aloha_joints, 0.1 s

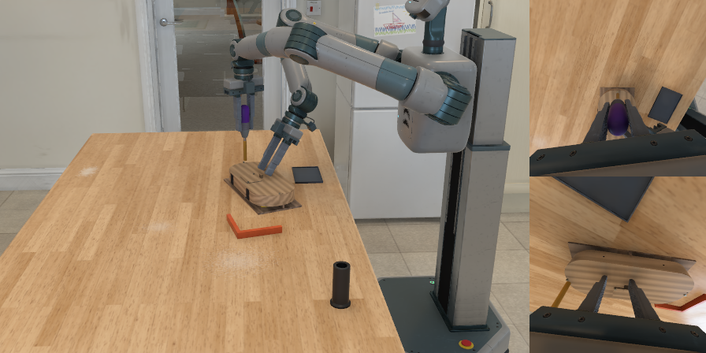R joints 112 15 -127 124 -128 55 -75, 578 -4 831, 50 19 -84, -35 94 0, 50. L joints 114 -4 -115 69 -57 76 3, 645 -103 949, 1 0 -100, -87 -50 0, 34. Torso joints 595. Base. Camera 646 1947 1562, -3 -93 -36, -100 4 -1
[1.993, -0.066, -2.008, 1.201, -1.000, 1.323, 0.057, 0.27, 1.958, 0.260, -2.210, 2.172, -2.236, 0.968, -1.304, 0.39, 0.595, 0.000, 0.000, 0.000]

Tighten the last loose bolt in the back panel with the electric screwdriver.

[1.994, -0.066, -2.008, 1.201, -1.000, 1.325, 0.057, 0.19, 1.957, 0.261, -2.210, 2.171, -2.237, 0.966, -1.304, 0.39, 0.595, 0.000, 0.000, 0.000]
